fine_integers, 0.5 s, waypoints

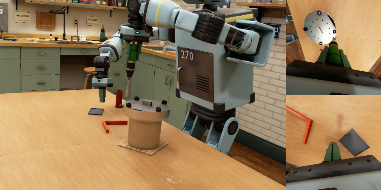R 384 -378 92, 2 20 -98, 42 -89 -17, 3. L 461 42 394, 1 -9 -100, 99 -15 3, 35. Base. Camera 1149 1227 572, -52 -82 -24, -85 52 8
38403,-37796,9242,-28823,-6297,-962,262,46129,4232,39419,23278,19909,-771,3465,0,0,0

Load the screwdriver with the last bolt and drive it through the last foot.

40779,-27210,14914,-23222,-12747,-3960,0,44716,1414,39434,26614,10378,-1404,2479,2,-15,0
